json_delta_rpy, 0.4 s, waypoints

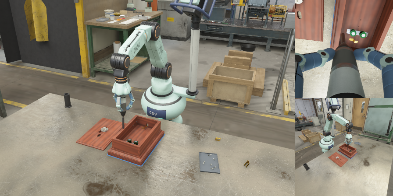R 516 -5 247, -1 1 -100, 37 93 1, 29, tips 0 -24 145, 20 14 145, -18 8 143. Base. Camera 1561 565 907, -82 -34 -45, -39 92 2

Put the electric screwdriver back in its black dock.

{"arm": {"position": {"x": -60.6, "y": -139.3, "z": 26.1}, "rotation": {"roll": 0.2, "pitch": 0.1, "yaw": -17.0}, "grip": 0.10, "thumb": {"thumb_x": 0.0, "thumb_y": 16.6, "thumb_z": -8.0}, "index": {"index_x": -20.0, "index_y": -16.0, "index_z": -12.0}, "middle": {"middle_x": 17.9, "middle_y": -8.6, "middle_z": -10.5}}, "base": {"forward": 0.0, "left": -0.1, "turn_left": 0.0}}
